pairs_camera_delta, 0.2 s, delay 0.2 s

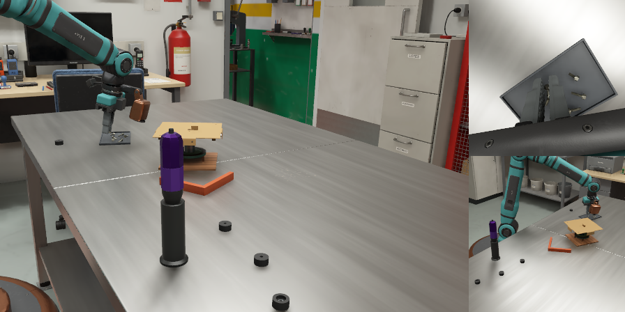R -416 -88 1508, -22 92 32, 19 -28 94, 8. Base. Camera 398, 2 -96 -29

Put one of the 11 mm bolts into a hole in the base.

position x=-1 y=+10 z=+1 rotation rx=+0.2 ry=-17.3 rz=-5.3 grip=-8
